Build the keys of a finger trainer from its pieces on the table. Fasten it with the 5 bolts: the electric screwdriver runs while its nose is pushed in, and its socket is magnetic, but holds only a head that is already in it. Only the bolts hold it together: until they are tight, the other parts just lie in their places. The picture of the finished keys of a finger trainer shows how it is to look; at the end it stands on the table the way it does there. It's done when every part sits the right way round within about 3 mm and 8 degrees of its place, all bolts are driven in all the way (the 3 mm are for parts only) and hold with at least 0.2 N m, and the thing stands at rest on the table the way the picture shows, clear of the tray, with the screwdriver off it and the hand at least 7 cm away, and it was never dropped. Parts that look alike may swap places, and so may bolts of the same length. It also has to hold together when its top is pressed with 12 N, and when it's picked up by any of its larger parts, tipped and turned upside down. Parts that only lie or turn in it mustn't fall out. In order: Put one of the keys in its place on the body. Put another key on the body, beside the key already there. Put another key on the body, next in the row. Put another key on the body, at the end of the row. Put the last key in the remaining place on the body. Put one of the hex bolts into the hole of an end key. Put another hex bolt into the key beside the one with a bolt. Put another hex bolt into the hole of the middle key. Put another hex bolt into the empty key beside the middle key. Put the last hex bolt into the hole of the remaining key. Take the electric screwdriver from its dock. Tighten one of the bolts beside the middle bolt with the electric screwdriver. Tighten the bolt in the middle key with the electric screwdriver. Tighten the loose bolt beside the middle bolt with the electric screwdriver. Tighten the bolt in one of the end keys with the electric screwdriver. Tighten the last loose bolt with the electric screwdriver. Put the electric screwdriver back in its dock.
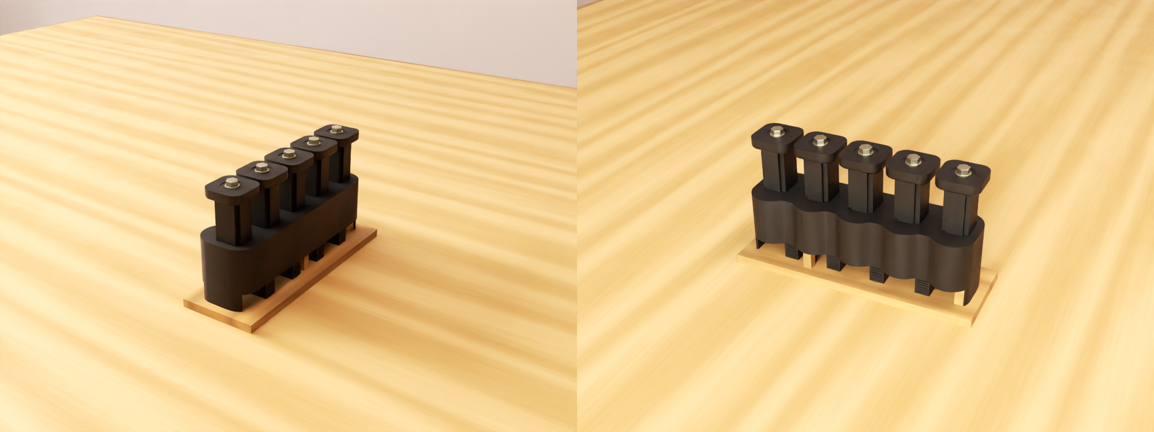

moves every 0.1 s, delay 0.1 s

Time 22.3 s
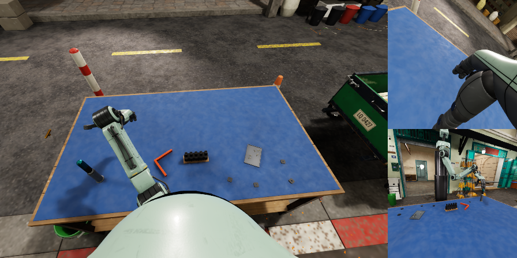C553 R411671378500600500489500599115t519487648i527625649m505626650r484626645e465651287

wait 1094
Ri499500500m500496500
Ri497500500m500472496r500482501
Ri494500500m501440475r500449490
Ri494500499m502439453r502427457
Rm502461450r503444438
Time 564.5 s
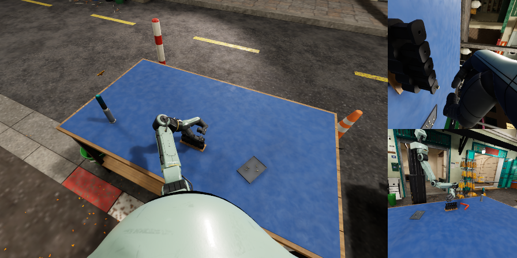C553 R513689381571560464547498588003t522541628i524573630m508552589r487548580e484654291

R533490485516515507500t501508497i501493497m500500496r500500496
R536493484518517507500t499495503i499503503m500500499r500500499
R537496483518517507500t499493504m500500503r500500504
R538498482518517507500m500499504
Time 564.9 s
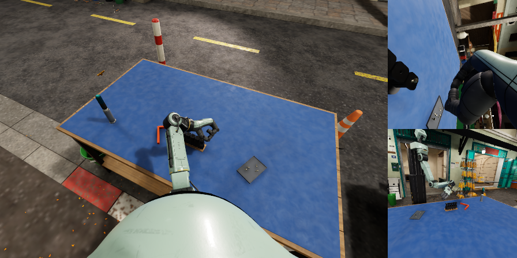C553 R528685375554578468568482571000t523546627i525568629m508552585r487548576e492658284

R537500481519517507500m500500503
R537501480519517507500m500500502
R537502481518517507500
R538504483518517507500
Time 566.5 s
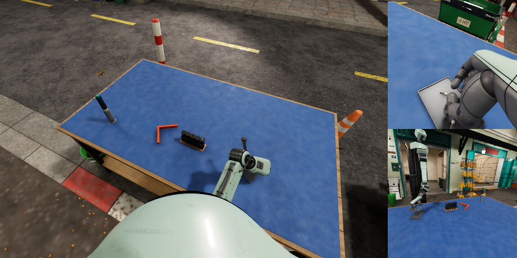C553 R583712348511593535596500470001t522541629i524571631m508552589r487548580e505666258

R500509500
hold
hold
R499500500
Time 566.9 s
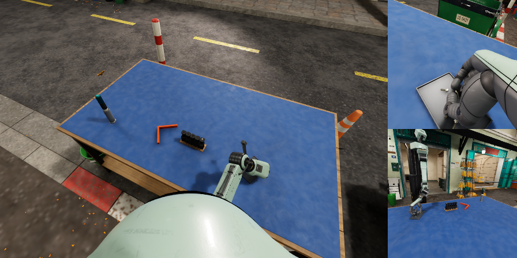C553 R584716348511593536595501470001t522541629i524571631m508552589r487548580e505666258

hold
hold
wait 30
R501501501500499500500
R505504504500495499500
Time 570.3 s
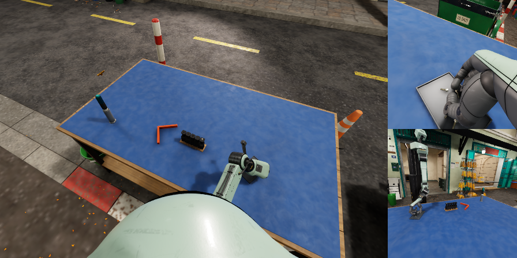C553 R584717348511593536595501470001t522541629i524571631m508552589r487548580e505666258

R509507506500492499500
R509506505500493500500
R506505503500495500500
R503503501
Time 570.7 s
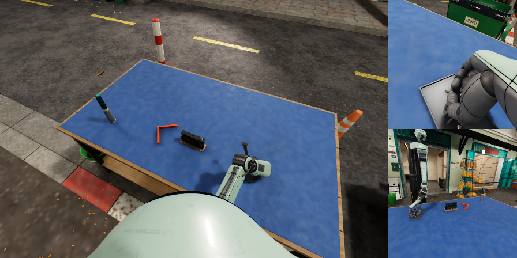C553 R587720350507593537598500480001t522541629i524571631m508552589r487548580e507665258

R501502501
hold
R500501500
hold
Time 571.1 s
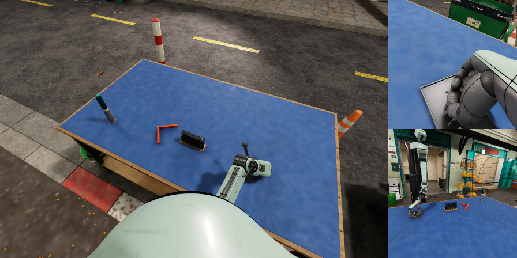C553 R587720351508593537598500481001t522541629i524571631m508552589r487548580e507665259

R500501499
hold
hold
hold
hold
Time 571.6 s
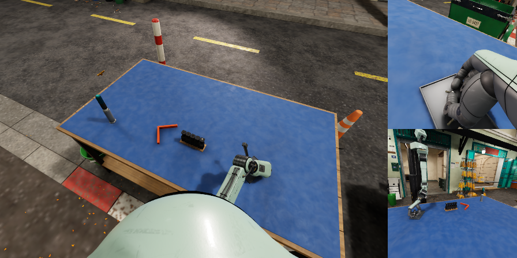C553 R587720350508593537598500480001t522541629i524571631m508552589r487548580e507665258

hold
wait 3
R499500501
hold
R499500500
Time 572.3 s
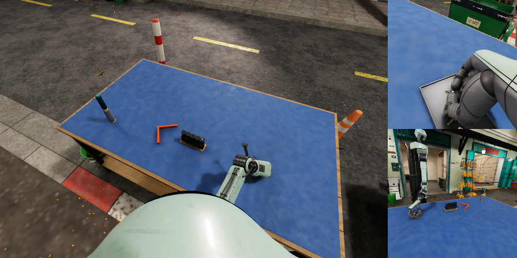C553 R587720351508593537598500480001t522541629i524571631m508552589r487548580e507665258

hold
hold
hold
hold
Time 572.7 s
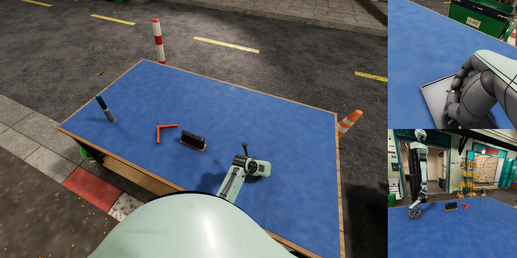C553 R587720351508593537598500480001t522541629i524571631m508552589r487548580e507665258

hold
Rt500502500i500498500
Rt500505500i500495500
Rt500505500i501495500
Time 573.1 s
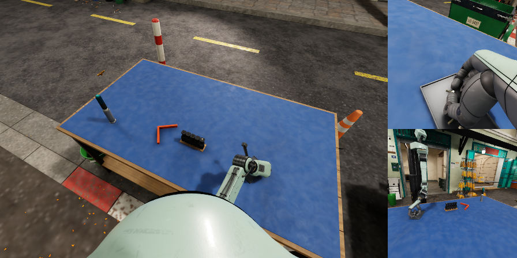C553 R587720351508593537598500480001t522542629i524571631m508552589r487548580e507665258

Rt500504500i501495500
Rt500500499i500499499
Rm500500498r500500498
hold
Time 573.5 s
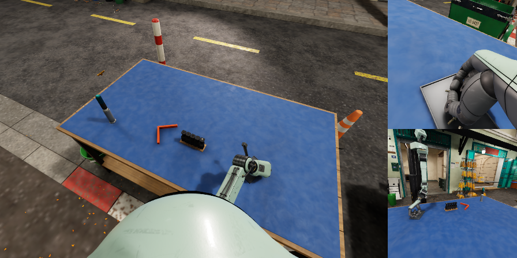C553 R587720351508593537598500480000t522545629i525567631m508552589r487548580e507666258

Rt500501500i500499500m500500497r500500498
Rt501501500
Rr500500499
hold
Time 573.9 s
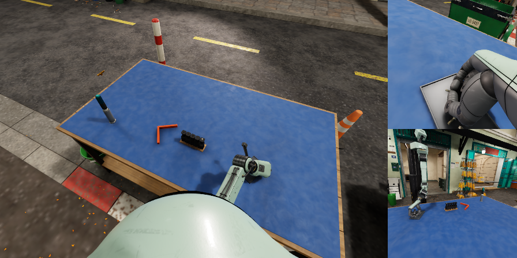C553 R587720351508593537598500480000t522545629i525567631m508552587r487548578e507665258

hold
hold
R500499500
hold
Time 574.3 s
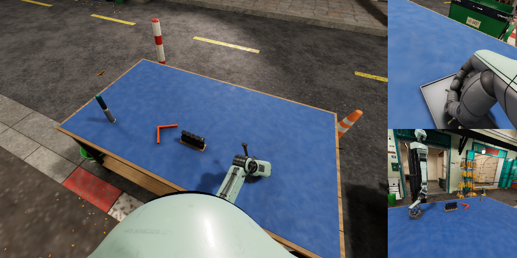C553 R587720351508593537598500480000t522545629i525567631m508552586r487548577e507665258

R500498500
R500497501
R500496501
R500494501
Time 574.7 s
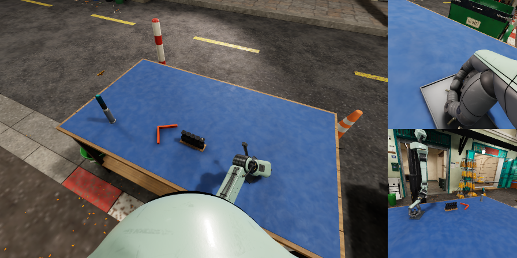C553 R587720351508593537598500480000t522545629i525567631m508552586r487548577e507665258

R500493500m500500501
R500493500
hold
R500499500
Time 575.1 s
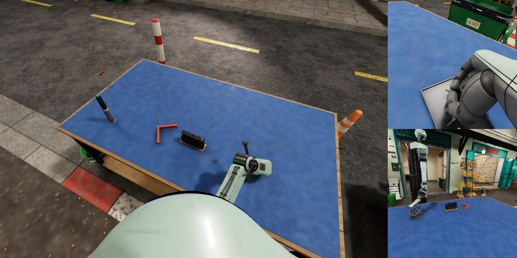C553 R587717351508593537598500481000t522545629i525567631m508552587r487548577e507665258

hold
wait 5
Rt500501500
hold
hold
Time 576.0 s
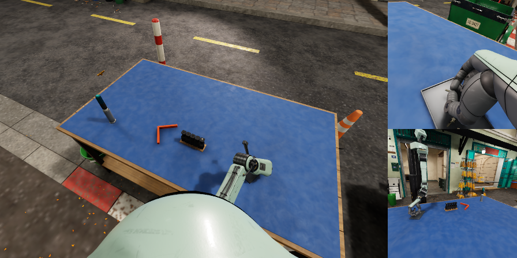C553 R587717351508593537598500480000t522545629i525567631m508552587r487548577e507665258

Rt500501499
hold
hold
hold
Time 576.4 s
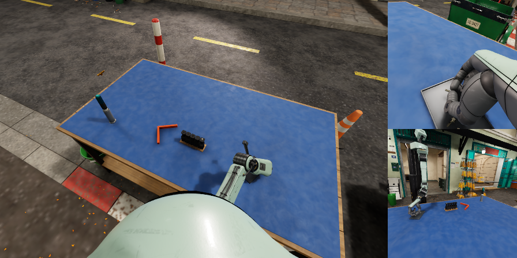C553 R587717351508593537598500480000t522545629i525567631m508552587r487548577e507665258

hold
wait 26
R499498500500499500500
R498498500
R498503499
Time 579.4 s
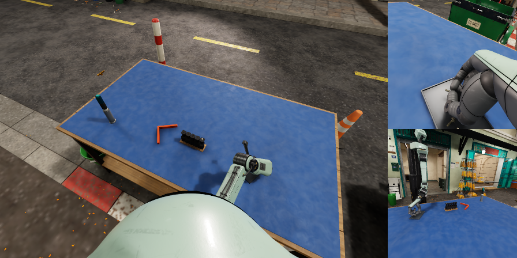C553 R587716351507593537598500481000t522545629i525567631m508552587r487548577e507666258

R499507500
R500508500
R500506500
R500504500
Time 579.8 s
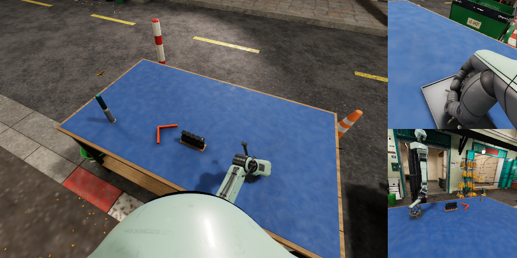C553 R586719351507593537598500481000t522545629i525567631m508552587r487548577e506666258

R500503500
hold
hold
hold
hold
R500500500
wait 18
Rt500501500
Rt500499500i500501500
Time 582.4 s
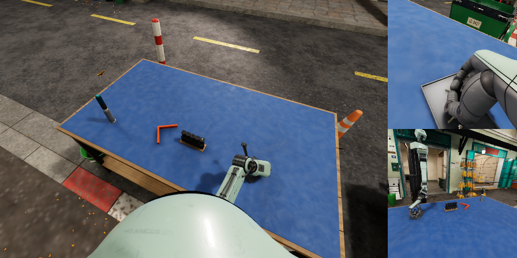C553 R586720351507593537598500481000t522545629i525567631m508552587r487548577e506666258

hold
Rt500498500i500502500
Rt500496500i499505500m500500501r500500501
Rt500496500i499505500m500500502r500500502
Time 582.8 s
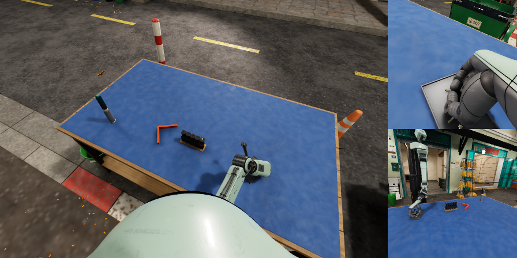C553 R586720351507593537598500481000t522544629i525568631m508552587r487548577e506666258

hold
Rr500500502
hold
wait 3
R500498500
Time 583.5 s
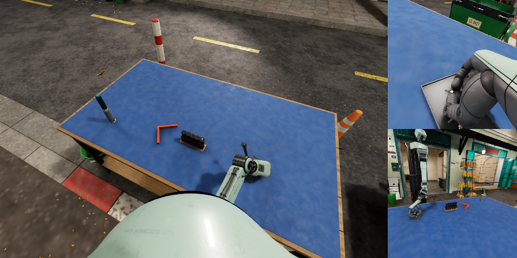C553 R586720351507593537598500481004t522540629i524573631m508552589r487548580e506666258

R499495499t500502499i500499499
R497490497t501504499i501497499m499500499r500500499
R494489495t501506498i501494498m500500496r500500496
R493494494t501508497i502493497
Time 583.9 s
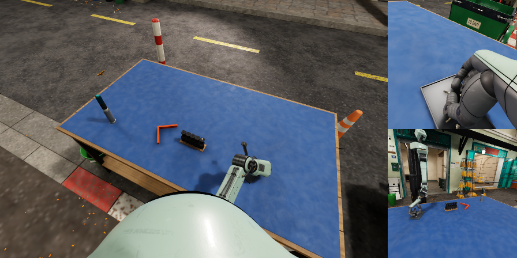C553 R586717350507593537598500481000t523542628i524571630m508552588r487548579e506666257

R493499495t499498501i499501501m500500502r500500501
Rt499496502i499504502m500500503
Rm500500503r500500503
hold
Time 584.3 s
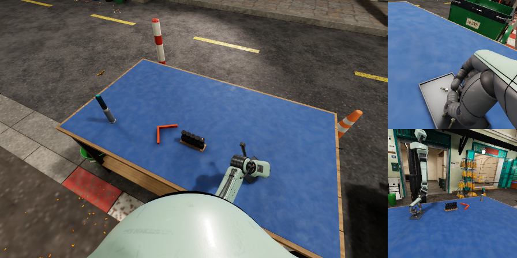C553 R583716348507593537598500481000t522543628i524570631m508552589r487548579e504666255

hold
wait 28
R504503503500502501500
R508507507500504501500
R508508508500504500500
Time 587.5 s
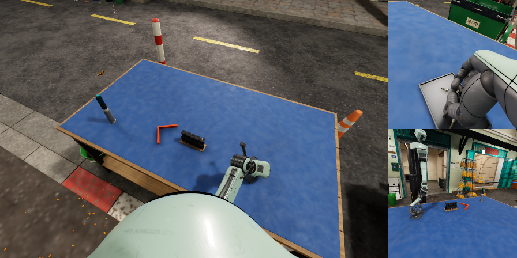C553 R584717349507593537598500480001t522542629i524571631m508552589r487548580e505666256

R506507506500503500500
R503504503500502500500
R501503501
R500502500
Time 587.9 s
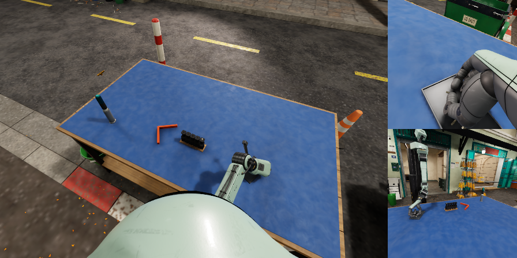C553 R587720351509593537597501475001t522542629i524571631m508552589r487548580e507665260

R500501500
hold
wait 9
R499500499
hold
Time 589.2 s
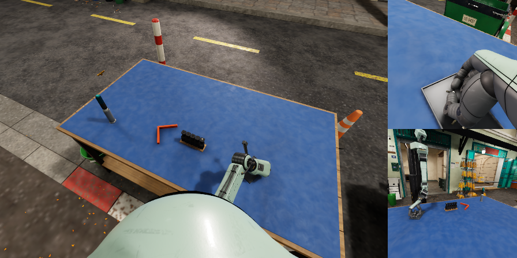C553 R587720351509593537597501475001t522542629i524571631m508552589r487548580e507665260

hold
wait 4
Rt500503500i500498500
Rt500506500i501495500
Rt500506500
